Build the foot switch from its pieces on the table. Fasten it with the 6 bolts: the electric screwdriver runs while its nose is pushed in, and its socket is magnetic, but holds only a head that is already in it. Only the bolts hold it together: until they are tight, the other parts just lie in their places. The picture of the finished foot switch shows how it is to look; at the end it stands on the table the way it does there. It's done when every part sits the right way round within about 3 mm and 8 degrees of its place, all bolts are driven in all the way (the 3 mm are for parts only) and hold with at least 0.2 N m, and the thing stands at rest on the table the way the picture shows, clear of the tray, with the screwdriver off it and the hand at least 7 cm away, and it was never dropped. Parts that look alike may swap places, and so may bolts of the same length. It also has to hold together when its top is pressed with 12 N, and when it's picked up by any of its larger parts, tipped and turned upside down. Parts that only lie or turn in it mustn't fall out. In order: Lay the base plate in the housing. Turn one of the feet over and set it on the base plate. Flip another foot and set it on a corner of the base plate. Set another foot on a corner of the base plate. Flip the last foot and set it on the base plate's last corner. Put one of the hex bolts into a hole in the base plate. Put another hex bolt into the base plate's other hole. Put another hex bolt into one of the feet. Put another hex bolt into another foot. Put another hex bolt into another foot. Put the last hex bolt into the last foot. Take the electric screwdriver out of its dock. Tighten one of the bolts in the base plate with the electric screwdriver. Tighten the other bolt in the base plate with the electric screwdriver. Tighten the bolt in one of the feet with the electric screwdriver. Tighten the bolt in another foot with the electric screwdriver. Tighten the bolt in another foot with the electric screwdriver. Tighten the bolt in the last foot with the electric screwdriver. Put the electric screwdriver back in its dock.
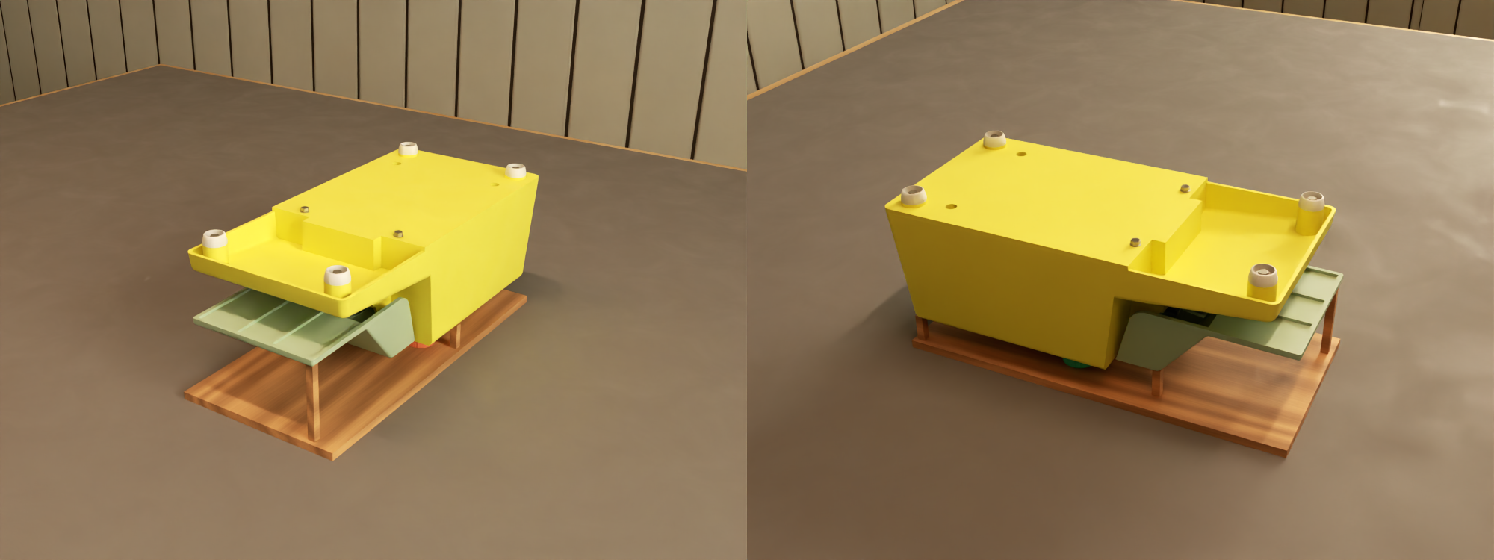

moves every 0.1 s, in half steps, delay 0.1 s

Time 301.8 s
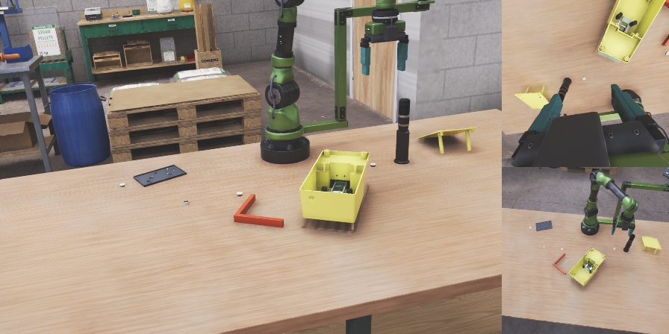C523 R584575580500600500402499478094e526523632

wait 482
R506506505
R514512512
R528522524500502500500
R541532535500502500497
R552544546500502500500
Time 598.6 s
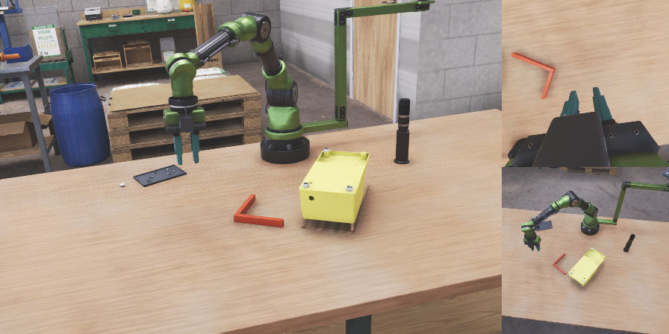C523 R448611529496600495403495478029e497540593

R419512562497530500503
R419514565498530501497
R422518566498528501500
R426520568497528500500
R430524570497528500500
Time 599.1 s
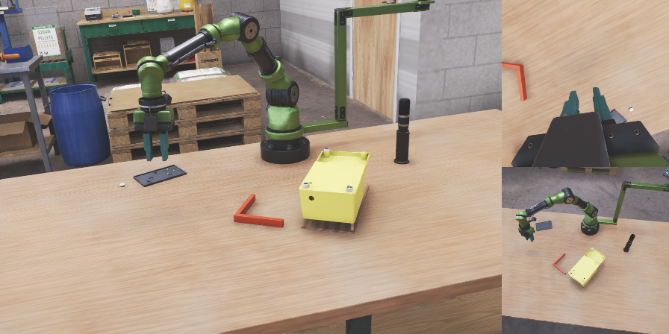C523 R426614546494600494400495505029e489541598

R436532572497528500500
R442540573497528500500
R444542576497528500500e473512507
R447544577497528500500e474518499
R447544577497528500500e474522495
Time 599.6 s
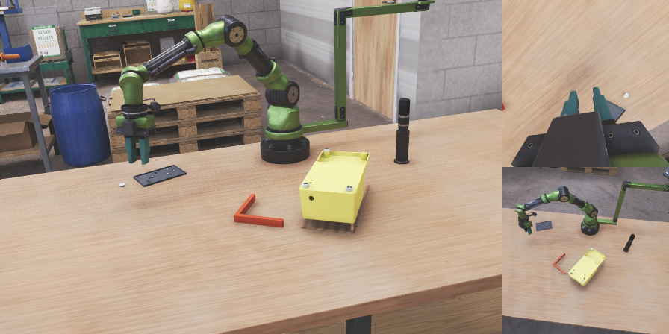C523 R409624566494600493405496532029e480543601

R446544578497528500500e470530490
R446542578497528500500e468538484
R444540576497526500500e464546482
R450542567497524500500e462550486
R459546558497522500500e464550489
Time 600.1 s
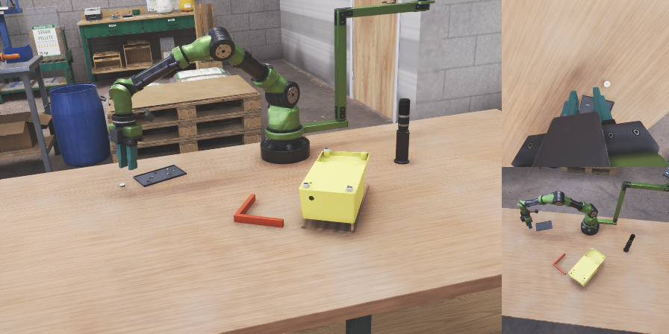C523 R394635587493599492417498556029e472552598

R472544543497516500500e472544489
R483540530498510501500e480538487
R491532514
R498522504e496518488
R500510500
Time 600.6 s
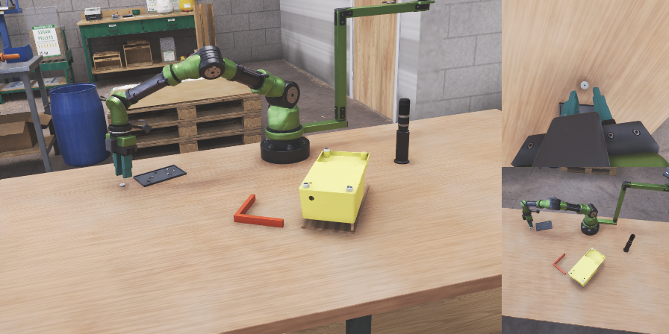C523 R387646598492599491425500566029e465563595

hold
R500500500
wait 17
R500500500500500500497
R500504500500500500509
R500510500
R500514500
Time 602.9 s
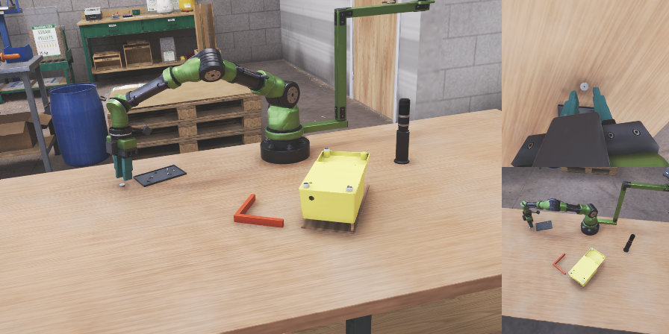C523 R387648598492599492425499566029e465564594

R500516500500500500497
R500516500
R500516500
R500510500
R500506500
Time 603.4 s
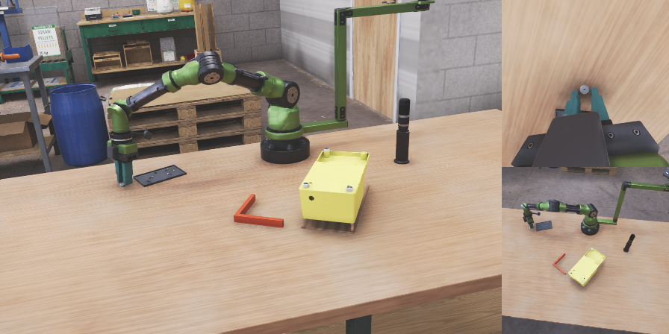C523 R387652598492599492425499566023e464566594

hold
hold
R500500500500500500497
R500500500500500500496
R500500500500500500509
hold
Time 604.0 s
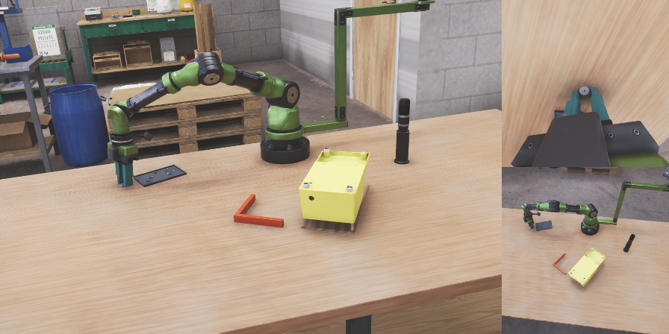C523 R387653598492599492425499566020e464566594

R500500500500500500497
R500500500500500500497
hold
hold
R500500500500500500497
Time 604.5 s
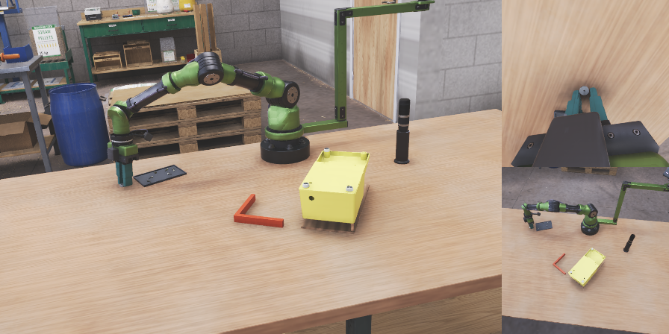C523 R387653598492599492425499566019e464566594

hold
hold
R500500500500500500509
R500500500500500500497
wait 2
R500500500500500500509
hold
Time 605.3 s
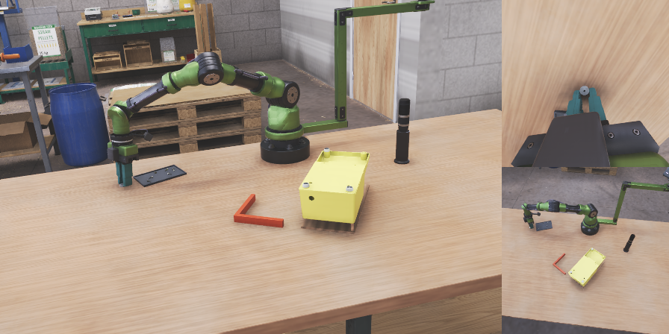C523 R387653598492599492425499566016e464566594

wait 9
R502496499
R502494499502500499500
R512490496505500494500
R530488493512500489500
R552488486521500482500
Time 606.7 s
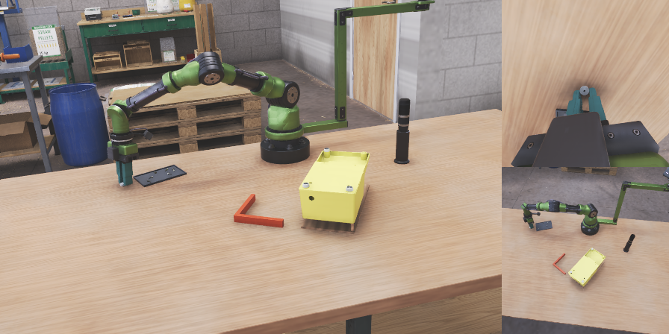C523 R389652598494600493425500566016e464566593

R573492481530500473500
R591496478538500467500
R604498475543500463500e534530452
R610496473543500461500
R609494472545502459500
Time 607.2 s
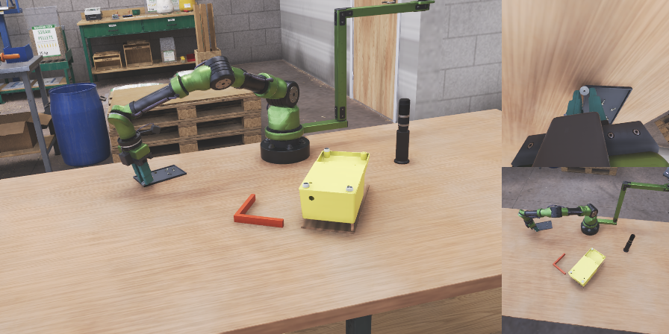C523 R409649592518596522424499566016e472569583

R601494472541502462500
R594496472538500464500
R575500477533500471500
R552504479524500479500
R527508483515500486500
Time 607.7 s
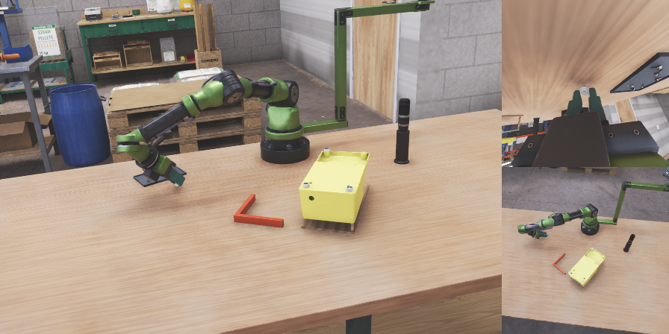C523 R434648585545572553425499566016e477578576

R506510485
R496508488500500497500
R492506489
R490504487500500500509
R490504490
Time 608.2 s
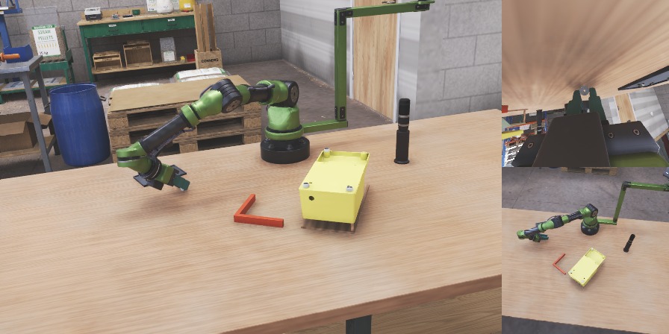C523 R437650581550565558424500565016e475583576

R490504490
R491502492
R494502492
R496502495
R498500497
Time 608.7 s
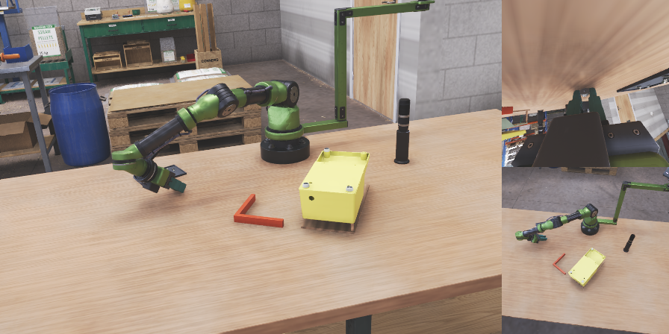C523 R434650579550565558424500566016e472586578

hold
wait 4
R500500500500500500515
R500500500500500500510
hold
hold
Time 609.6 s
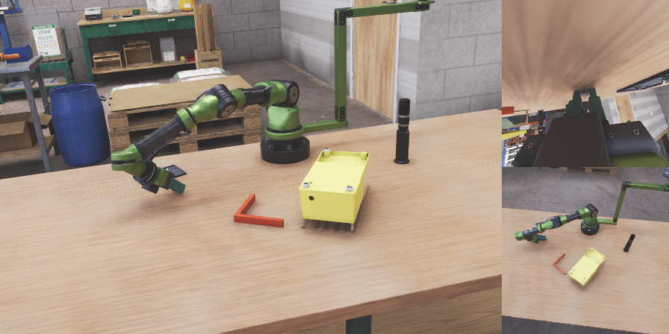C523 R434650578550565558424500566020e471587578

hold
hold
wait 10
R500498500498500501500
R500494500495500504500
R499492498489500508500e526474488
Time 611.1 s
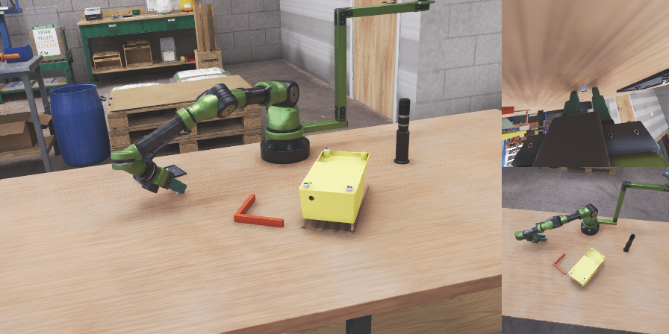C523 R434650578549566557425500566026e471586578

R498492497480500517505
R496494495469500528500
R494498492459500535500
R490500490454500542500
R490500490452500543497e576428501
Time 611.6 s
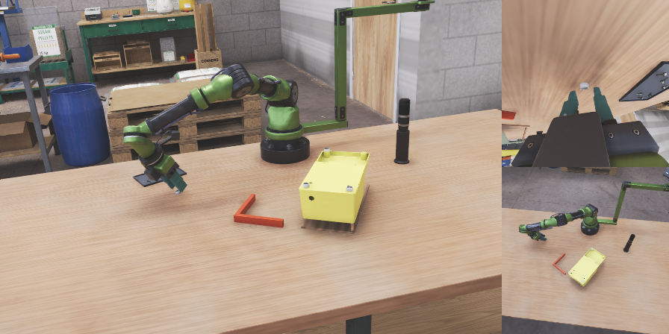C523 R433649577531588536425500566031e484573574

R491500492457500539500
R491498492463500535500
R492498493473500525496
R495498496482500516509
hold
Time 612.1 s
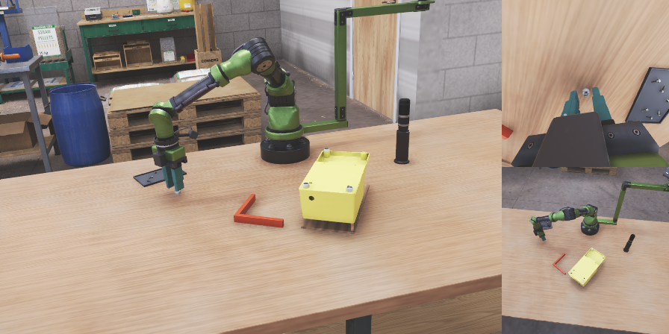C523 R431649575502600503425499566027e499557577

hold
hold
hold
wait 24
R500502500
R500506500498500501503
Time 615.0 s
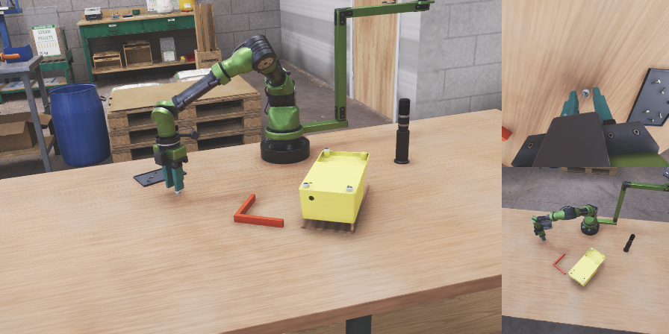C523 R431649575500600501425499566029e500556578

R500512500
R500516500500500500497
R500518500
R500516500500500500497
R500512500500500500497
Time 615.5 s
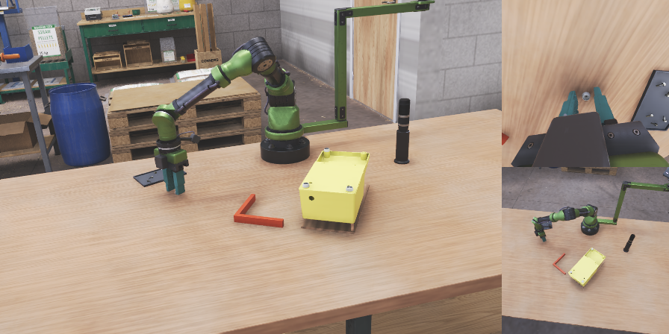C523 R431652575500600501425499566030e499557577

R500508500
hold
hold
hold
R500504500500500500497
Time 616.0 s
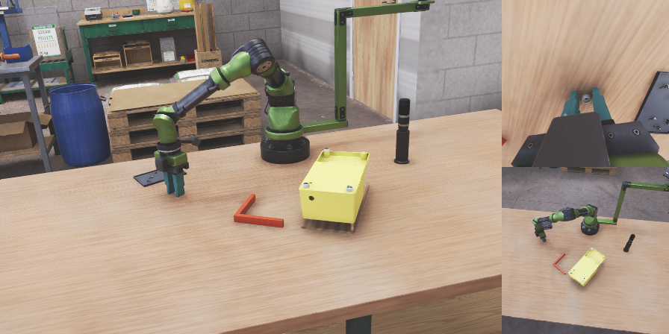C523 R431653575500600501425500566027e499558577

hold
R500502500501500502497
hold
R498502501500500500497
hold
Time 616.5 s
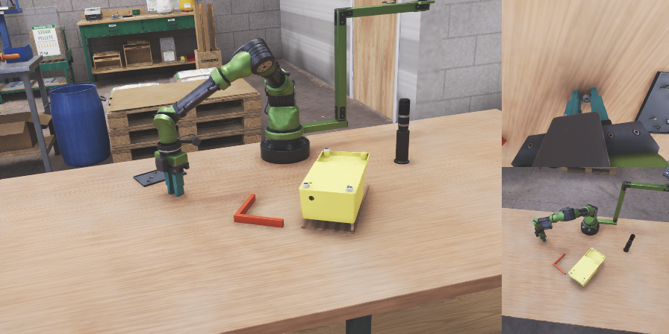C523 R431653575500600501425499566021e499558576

R498502501501500502497
hold
R500502500500500500497
hold
hold
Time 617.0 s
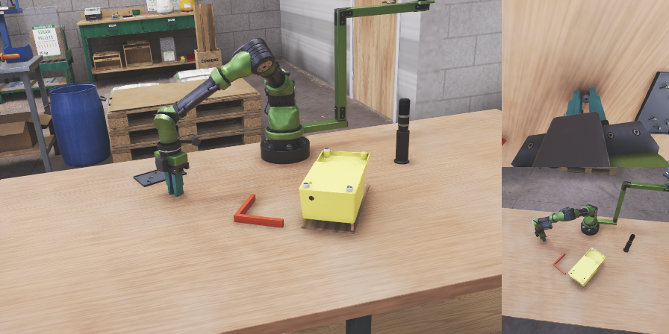C523 R431653575500600500425499566016e499558577

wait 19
R500498500
R500492500
R506478495e516494501
R516464491500498500500
R531454482500494500500
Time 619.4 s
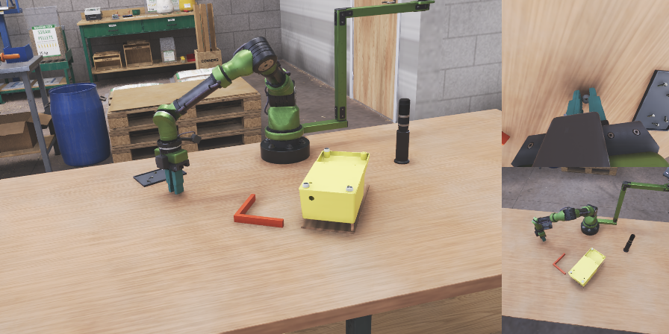C523 R432650574500600500425499566016e500557577

R547446473500492500500
R560440463502490499500
R569438459502488499500
R572436456500488500500e569468526
R571436458500488500500
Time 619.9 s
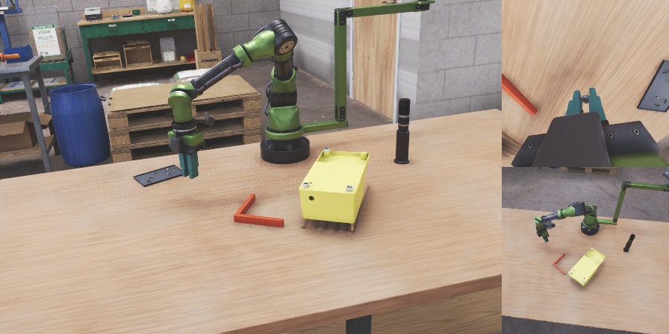C523 R447635565499600501419499559016e514547582

R572438459500488500500
R573440458500486500500
R577444460502486499500
R581450462502488499500
R589460466499486498500e548486534
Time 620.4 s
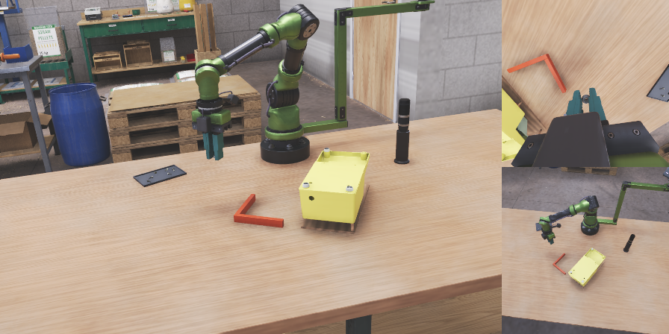C523 R467618554499600501412499548016e530539592

R595468470499486498500
R598476474502486499500
R599484479502484499500
R601492482500484500500e542496536
R600500488500484500500
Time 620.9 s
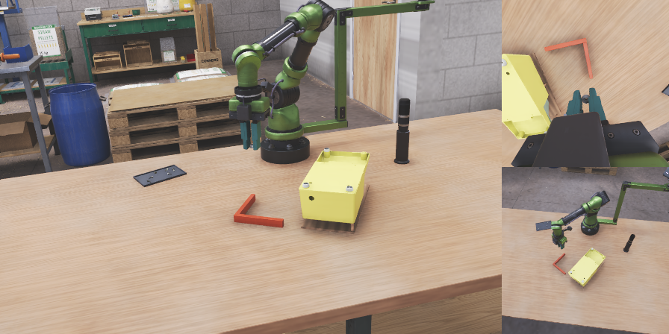C523 R493611546499600500407499535016e542536602

R602508494499484498500
R605512497500484497500e541504535
R604514502502484499500
R603514508500484500500
R602514516500484500500
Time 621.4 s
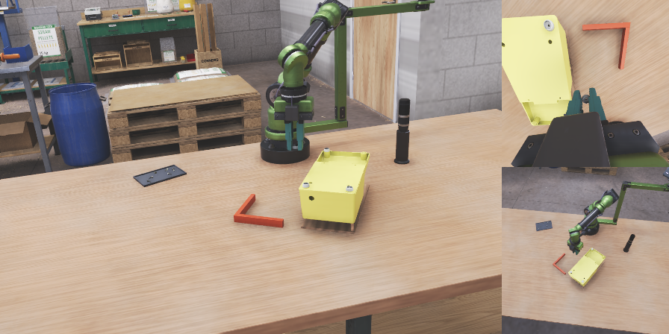C523 R522614545499600500402499521016e554537612

R601512522502484499500e515492546
R600508528502484499500e467468547
R601504532502484499500e430452540
R598502532499484498500e435462526
R594504530499484498500e464480515
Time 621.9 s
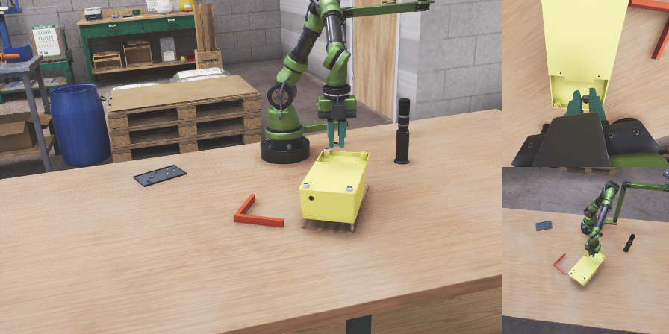C523 R549616552499600500400499506016e551531624

R579508526500486500500e482492506
R563512521500490500500e489496498
R540512513
R520510507500498497500e496500495
R508508504
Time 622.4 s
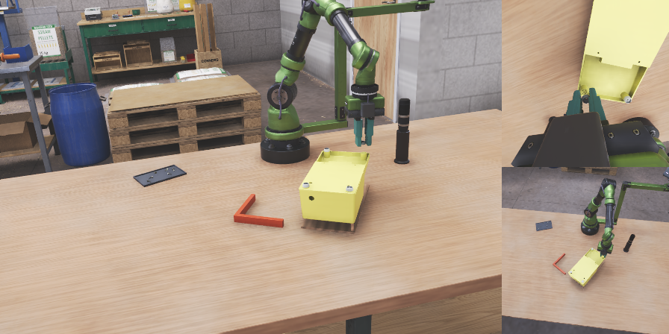C523 R566619558499600500400499496016e545528625

R503504500500498500500
R500500500
hold
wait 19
R500502500
R500506500
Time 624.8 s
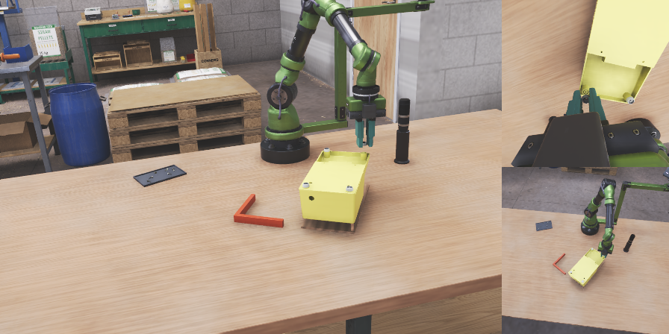C523 R567619558499600500400499495016e545528625

R500510500e495500494
R500514500
R500518500
R500520500e500502490
R500518500
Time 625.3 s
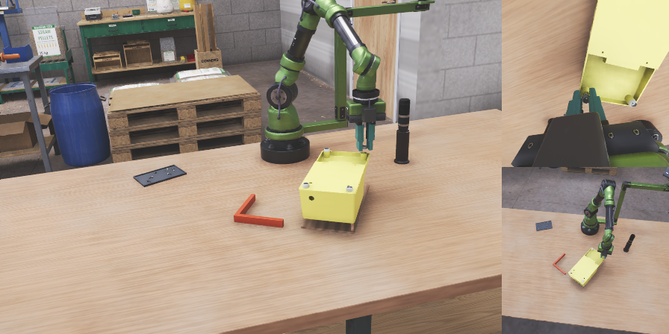C523 R567622558499600500400499495016e545529624

R500512500
Re494500495
R500502500
hold
hold
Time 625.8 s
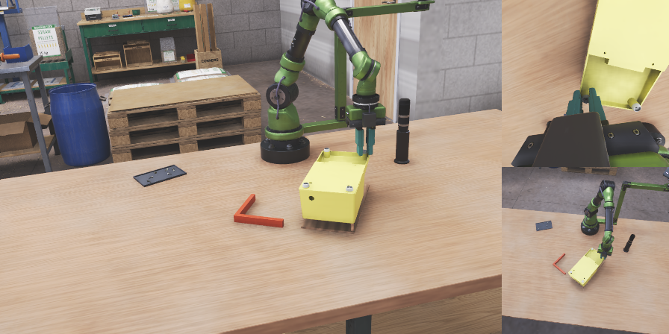C523 R567625558499600500400499495016e544529622

hold
hold
hold
hold
hold
hold
hold
R500500500500500500509
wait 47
R500496500
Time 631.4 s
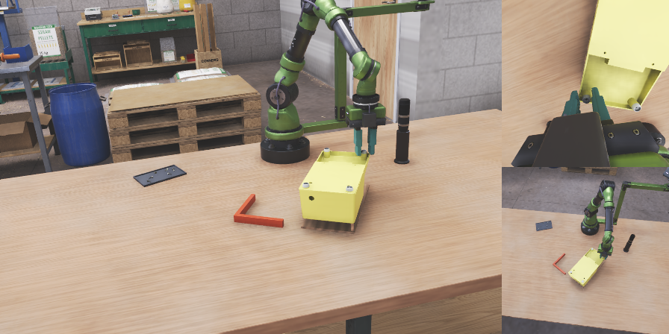C523 R567625558499600500400499495025e544529622

R500492500
R492482496
R481474492500498500503
R462470486500494500500
R442470479500492500500
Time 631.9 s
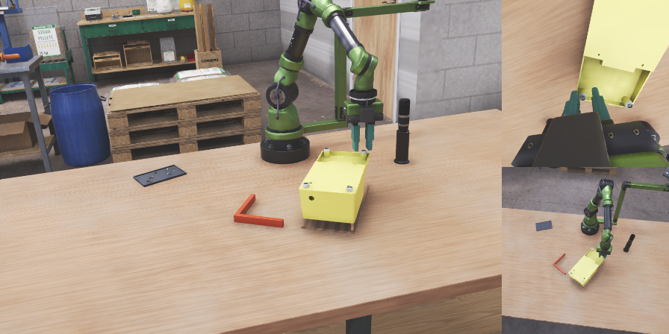C523 R564621557499600500400499494025e542528622

R424472474500490500497
R411478477500486500500
R401484484500486500500
R396488488500486500500
R395490493500488500500
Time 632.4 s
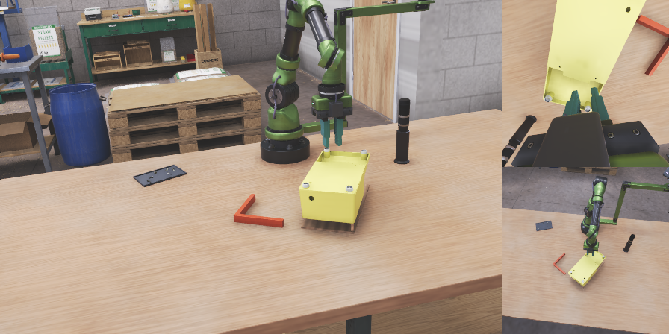C523 R541615551500600500402500483023e533525622

R394492499501488502500
R396492500501486502500
R396492500500486500497
R396492500498486501507
R396492500498486501500
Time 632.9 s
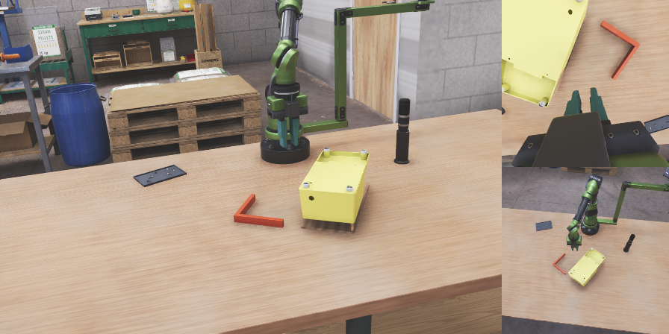C523 R512612551500600500404500470020e525524622

R395492503501486502500
R395492506501488502500e494506472
R398494514500488500500
R403498524500486500503
R405502536498486501500
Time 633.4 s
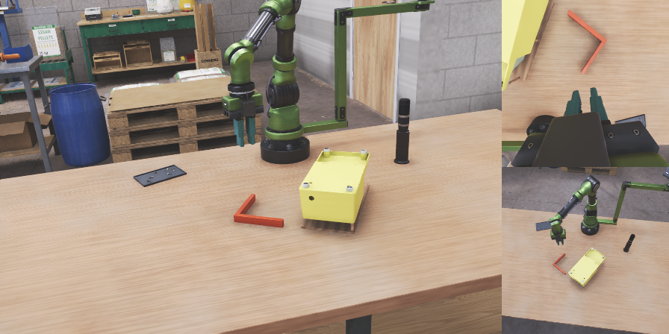C523 R484610554500600500409500459023e522525616

R410504547498486501497
R411506554501488502500
R412508556501488502500
R412510556500486500500
R410508557500486500500
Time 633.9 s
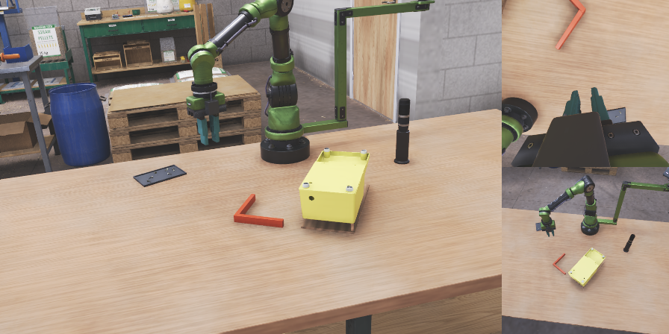C523 R459612567500600500415500448020e515526614

R409506555501488502497
R409508555501488502500
R412508556498486501500
R414508559498486501500
R421506564501488502500e454518485
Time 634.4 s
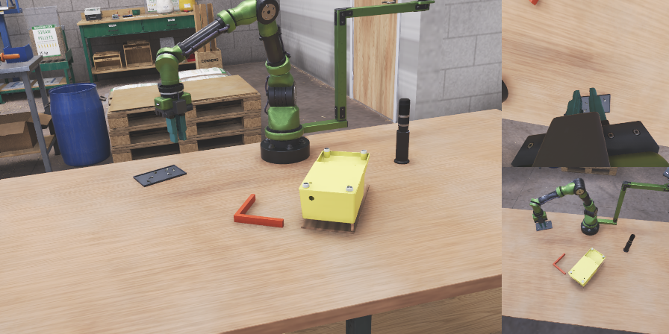C523 R435614583500600500422500438017e504529609

R426504572501488502497
R436502572498488501500
R447500567500490500500
R463500550501492502500
R475502533501494502500
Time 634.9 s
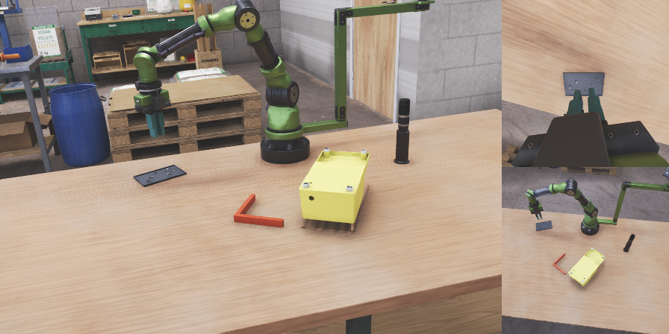C523 R418615601501600500428501430014e492533608

R486500518
R495500506
hold
hold
hold
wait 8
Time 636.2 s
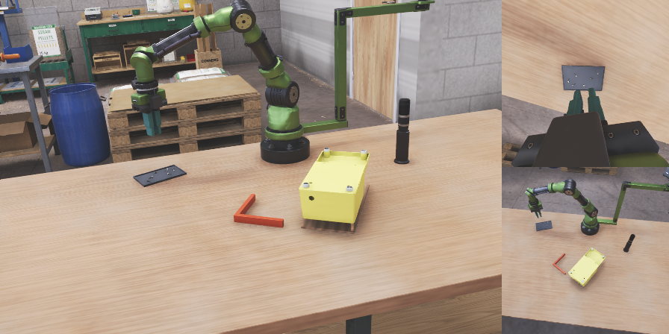C523 R415615604500600501430500429014e489534609

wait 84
R500500500498504501500
R498504501498510504500
R496508501499522508500
R494512499497534512500e516498488
R493516500492544516500
R491518502490554520500
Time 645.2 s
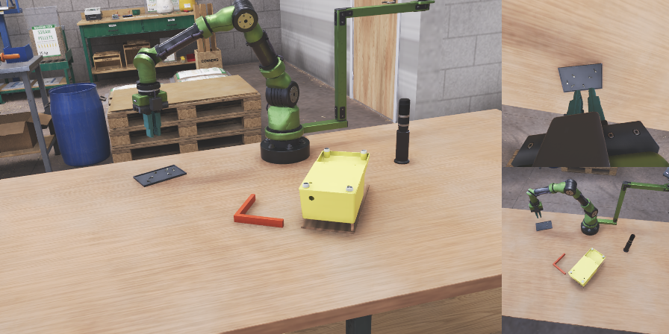C523 R414617604494600499420495441014e491533608

R491518502487560520500
R491518502484560519500
R490518503483558520500e520500487
R488520501480558520500
R491520502476558518500
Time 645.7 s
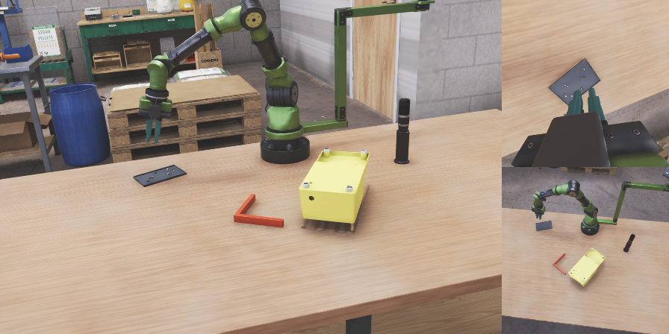C523 R412622605474596495404474492014e497532606

R491518502473558517500
R491518502472556519500
R491518502470554517500e506500498
R491518502468552517500
R490518500465550516500
